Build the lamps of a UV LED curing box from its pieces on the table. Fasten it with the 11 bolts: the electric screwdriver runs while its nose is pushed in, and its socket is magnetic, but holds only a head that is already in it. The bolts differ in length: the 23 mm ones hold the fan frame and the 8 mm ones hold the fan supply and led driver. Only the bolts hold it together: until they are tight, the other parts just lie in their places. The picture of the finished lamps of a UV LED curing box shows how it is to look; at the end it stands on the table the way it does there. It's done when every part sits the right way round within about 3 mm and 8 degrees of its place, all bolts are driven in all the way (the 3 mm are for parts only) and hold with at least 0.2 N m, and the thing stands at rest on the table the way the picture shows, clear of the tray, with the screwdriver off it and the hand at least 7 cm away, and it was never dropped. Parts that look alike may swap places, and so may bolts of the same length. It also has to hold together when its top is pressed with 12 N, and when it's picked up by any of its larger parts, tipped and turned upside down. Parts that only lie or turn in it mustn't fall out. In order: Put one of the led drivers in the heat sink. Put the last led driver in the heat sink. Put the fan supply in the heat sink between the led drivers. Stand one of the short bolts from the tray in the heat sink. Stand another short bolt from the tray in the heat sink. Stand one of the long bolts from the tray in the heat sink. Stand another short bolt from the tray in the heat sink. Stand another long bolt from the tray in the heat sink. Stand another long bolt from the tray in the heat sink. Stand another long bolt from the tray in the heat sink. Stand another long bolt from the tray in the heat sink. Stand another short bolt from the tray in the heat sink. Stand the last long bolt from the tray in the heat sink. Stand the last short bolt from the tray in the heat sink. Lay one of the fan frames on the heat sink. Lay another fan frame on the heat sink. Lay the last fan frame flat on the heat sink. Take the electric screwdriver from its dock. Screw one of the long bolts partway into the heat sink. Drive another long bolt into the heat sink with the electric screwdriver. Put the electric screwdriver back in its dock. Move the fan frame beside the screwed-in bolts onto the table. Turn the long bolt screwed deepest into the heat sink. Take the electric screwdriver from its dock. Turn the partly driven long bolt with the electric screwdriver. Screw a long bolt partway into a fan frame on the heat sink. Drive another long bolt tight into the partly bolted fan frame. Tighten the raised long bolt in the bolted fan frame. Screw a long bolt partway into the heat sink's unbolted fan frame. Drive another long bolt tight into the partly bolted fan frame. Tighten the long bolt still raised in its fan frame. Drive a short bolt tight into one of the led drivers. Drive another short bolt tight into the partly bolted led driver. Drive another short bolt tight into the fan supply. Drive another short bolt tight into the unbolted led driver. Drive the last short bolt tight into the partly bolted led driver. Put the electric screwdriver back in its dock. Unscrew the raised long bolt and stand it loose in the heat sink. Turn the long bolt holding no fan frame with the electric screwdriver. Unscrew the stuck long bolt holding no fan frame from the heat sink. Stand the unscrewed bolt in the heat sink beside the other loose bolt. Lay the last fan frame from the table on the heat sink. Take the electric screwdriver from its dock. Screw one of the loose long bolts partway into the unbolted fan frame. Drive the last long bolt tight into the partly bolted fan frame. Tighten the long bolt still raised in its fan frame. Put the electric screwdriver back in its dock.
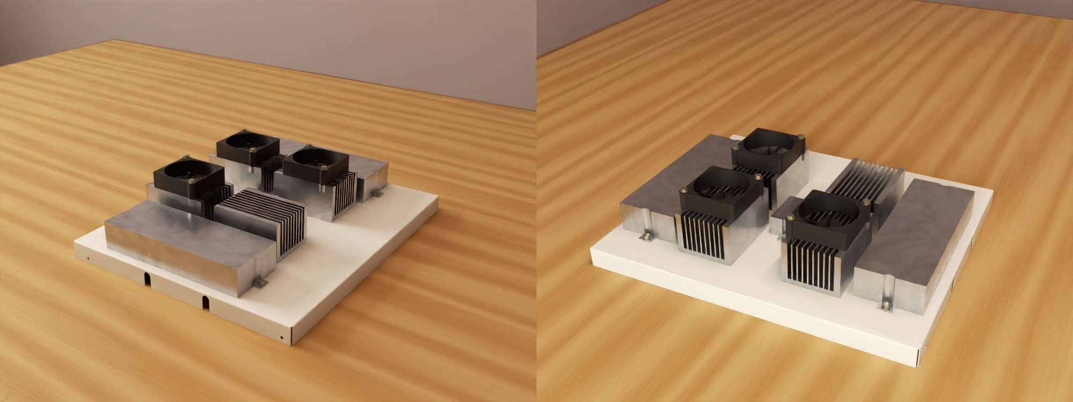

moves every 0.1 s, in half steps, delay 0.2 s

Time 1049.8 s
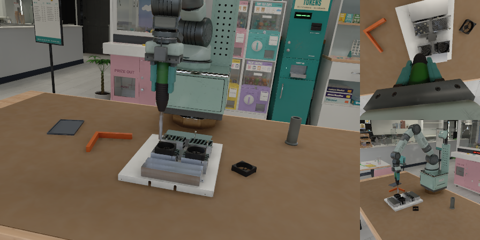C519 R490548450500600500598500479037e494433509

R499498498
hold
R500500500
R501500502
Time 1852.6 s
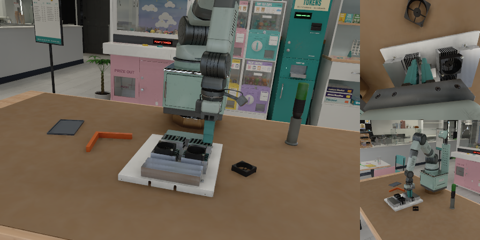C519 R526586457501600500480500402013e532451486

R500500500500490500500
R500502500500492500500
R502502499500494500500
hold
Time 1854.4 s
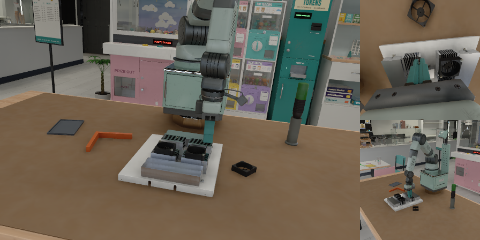C519 R526586457501600500488500401005e532452486

hold
hold
hold
hold
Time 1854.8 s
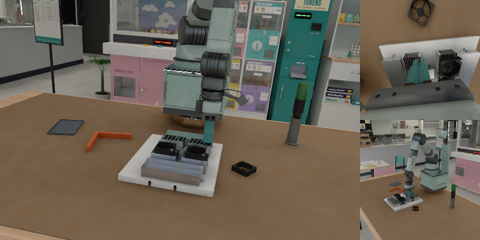C519 R526586457501600500488500401005e532452486

hold
hold
hold
hold
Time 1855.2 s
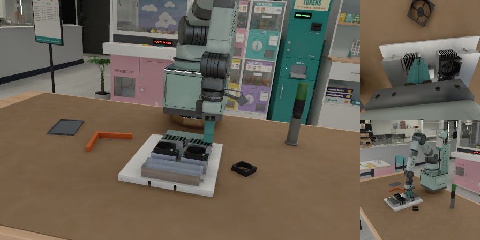C519 R526586457501600500488500401005e532452486

R499502503
R499504503
R499508503
R499510503
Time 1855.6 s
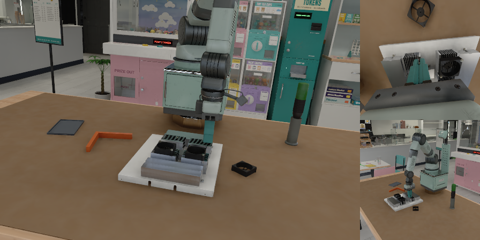C519 R526586457501600499488500401005e532451486

hold
R499508503
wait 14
R498508501500496500500
R498508501500494500500
R498508501501494502500
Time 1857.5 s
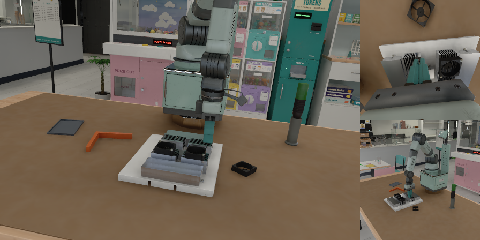C519 R526586457501600499488499401005e531452486

R498508501503494501500
R499508503500492500500
R499506503500492500500
R498506501500492500500
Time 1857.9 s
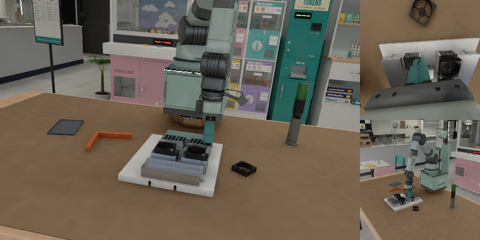C519 R526586457501600500492500400005e531452486

R498508501503492501500
R498506501500492500500
R499506503500492500500
R499506503500492500500
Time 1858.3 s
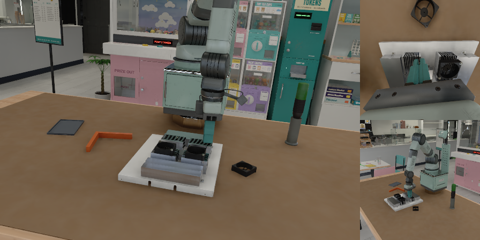C519 R526586457501600500498500400005e531452486

R499506503503492501500
R499506503503490501500
R498506501500492500500
R499508503500492500500
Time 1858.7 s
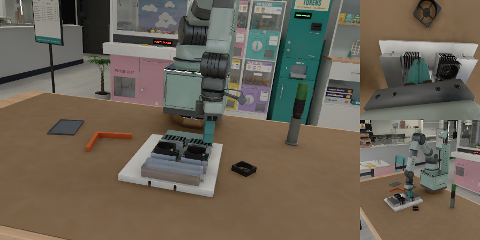C519 R526586457501600500503500400005e530452486

R499508503500494500500
hold
R499508503500496500500
hold
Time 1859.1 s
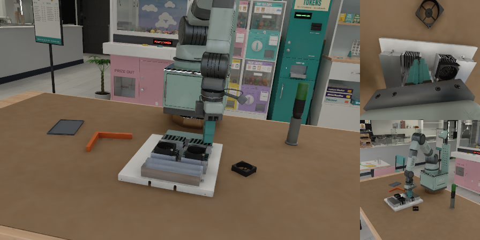C519 R526586457501600499507499400005e530451486

hold
hold
hold
hold
R499508503503500501500
